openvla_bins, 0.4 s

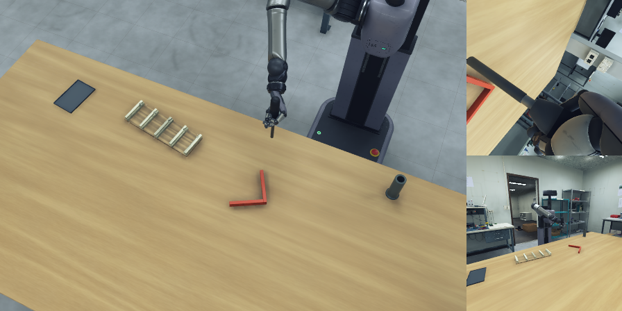R 115 -103 1651, -63 77 5, 73 62 -28, 0, tips 12 38 101, 19 39 104, 4 29 98, -9 33 66. Base. Camera 1552, -1 -53 -85

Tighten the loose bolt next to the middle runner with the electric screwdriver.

60 111 155 128 145 156 0 128 128 128 128 128 128 128 128 128 128 128 128 128 128 128
